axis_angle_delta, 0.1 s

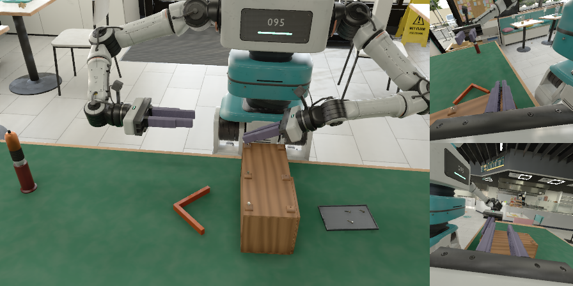R 386 -220 267, 0 100 0, 100 0 0, 34. L 314 -59 169, -15 -86 -49, -98 18 -2, 6. Base. Camera 1275 -68 813, -82 -8 -57, -10 99 1

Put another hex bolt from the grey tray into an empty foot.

right position: 0.0 0.0 0.0; rotation: -0.34 0.88 0.34 0.1
left position: 0.0 -0.1 -0.1; rotation: -0.99 0.14 0.00 1.0; gripper: 0.0
base: 0.0 0.0 0.0
